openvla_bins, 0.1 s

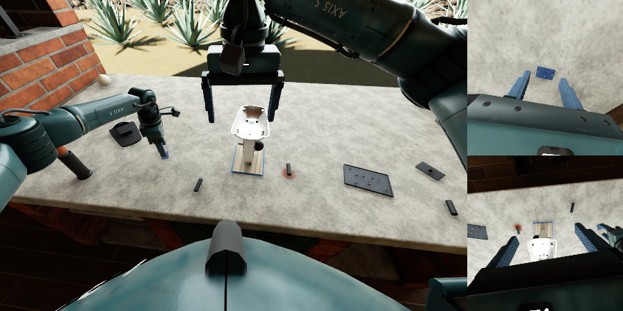R 16 -83 361, 0 68 73, -100 2 -2, 110. L -275 -29 685, 0 69 73, 30 69 -65, 56. Base. Camera 522, 0 -68 -73

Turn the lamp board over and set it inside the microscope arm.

128 128 128 128 128 128 255 128 131 131 128 128 128 131 128 128 128
